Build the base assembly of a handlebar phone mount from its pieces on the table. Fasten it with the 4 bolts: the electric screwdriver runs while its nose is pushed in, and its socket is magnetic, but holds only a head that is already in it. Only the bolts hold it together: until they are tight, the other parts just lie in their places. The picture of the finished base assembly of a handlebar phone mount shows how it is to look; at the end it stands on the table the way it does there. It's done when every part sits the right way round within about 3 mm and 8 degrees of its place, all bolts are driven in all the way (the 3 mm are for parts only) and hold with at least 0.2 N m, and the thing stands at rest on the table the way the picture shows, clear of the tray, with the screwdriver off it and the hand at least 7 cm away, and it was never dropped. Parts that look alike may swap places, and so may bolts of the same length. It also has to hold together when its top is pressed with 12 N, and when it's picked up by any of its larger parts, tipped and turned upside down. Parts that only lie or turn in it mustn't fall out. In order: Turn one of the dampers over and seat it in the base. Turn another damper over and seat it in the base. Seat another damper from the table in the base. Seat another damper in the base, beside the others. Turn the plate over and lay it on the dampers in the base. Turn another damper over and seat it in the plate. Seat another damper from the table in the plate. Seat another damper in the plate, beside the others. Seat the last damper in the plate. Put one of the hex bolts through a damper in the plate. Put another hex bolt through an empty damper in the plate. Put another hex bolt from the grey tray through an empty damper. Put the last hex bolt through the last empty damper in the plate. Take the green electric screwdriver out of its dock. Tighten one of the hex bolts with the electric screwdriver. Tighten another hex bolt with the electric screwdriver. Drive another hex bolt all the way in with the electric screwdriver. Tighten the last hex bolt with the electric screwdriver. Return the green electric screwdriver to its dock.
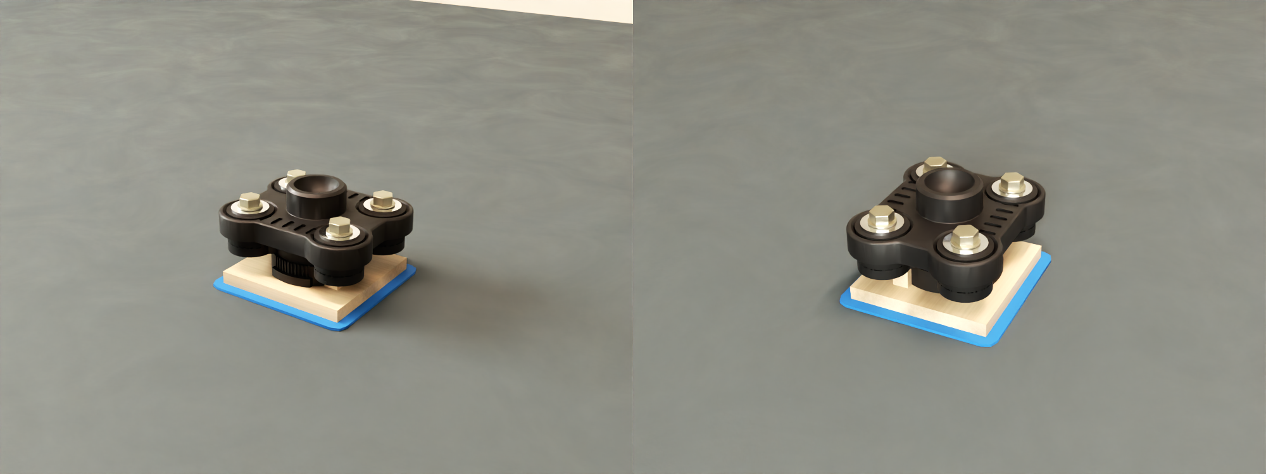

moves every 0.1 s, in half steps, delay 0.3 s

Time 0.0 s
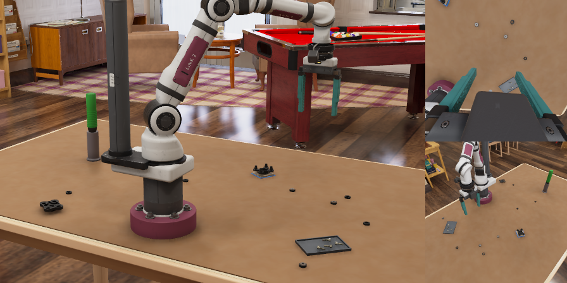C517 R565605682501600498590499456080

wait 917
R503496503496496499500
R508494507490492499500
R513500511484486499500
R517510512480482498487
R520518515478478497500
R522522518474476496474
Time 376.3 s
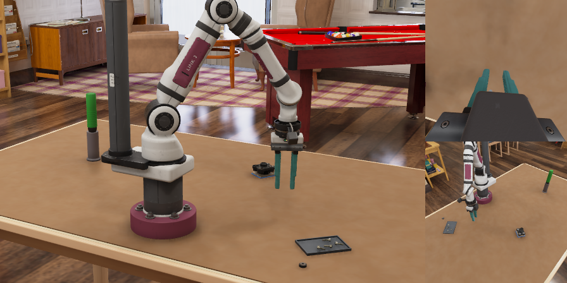C517 R544653665501600500600499498027

R506508399498490499500
R506510397497490501500
R506510397496488501500
R506512397496488499500
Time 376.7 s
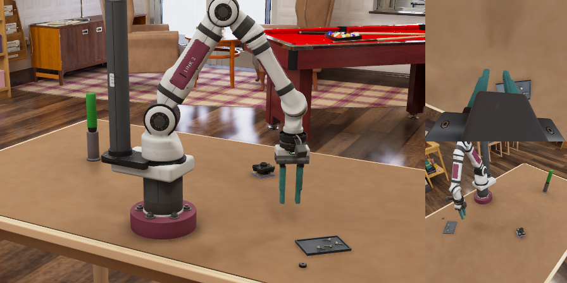C517 R545655643502600500600498507027

R506516399496490499500
R504522398496490501500
R503526406496490501500
R506528418496492499500
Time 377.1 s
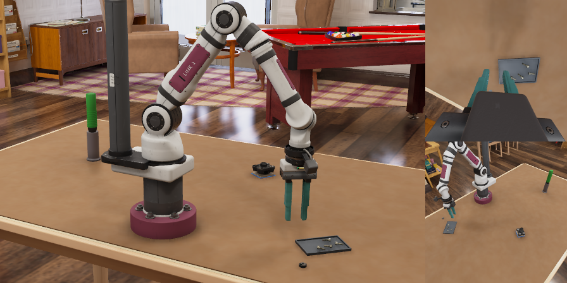C517 R546658621501600501599498515027

R506532430496492499500
R503534444498494499500
R502532463
R502528480498498499500
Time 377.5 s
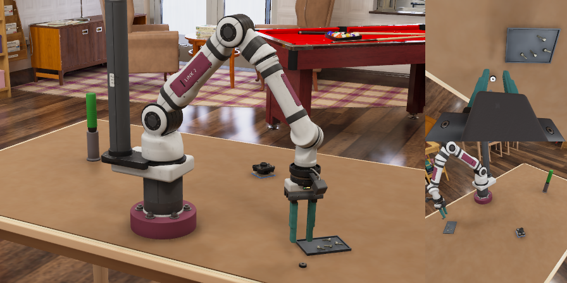C517 R547663603501600500598499521027

R501518492
R501508496
hold
hold
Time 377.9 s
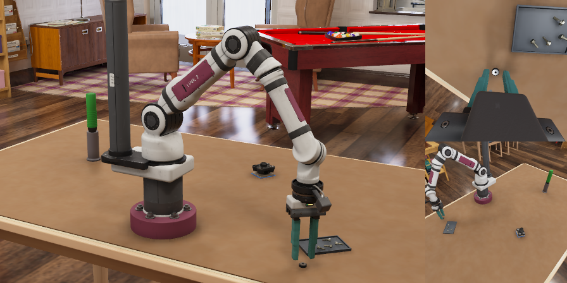C517 R547669596501600500597499524027

hold
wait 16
R499506497
R499512496
R499512497
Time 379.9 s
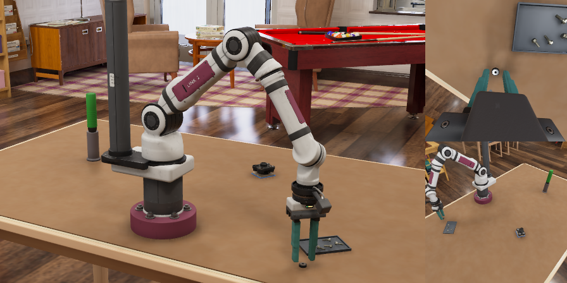C517 R547670596502600500597499524027

R500510500
R500506500
hold
hold
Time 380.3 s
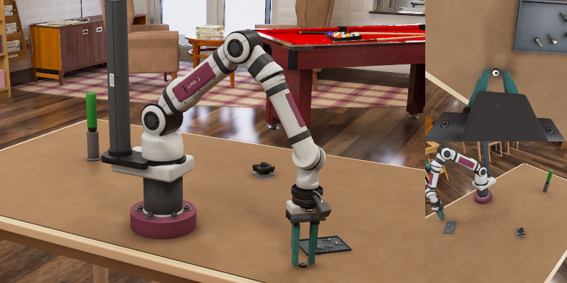C517 R547672595502600500597499524027

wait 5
R500502500
hold
hold
hold
R498500499500500500473
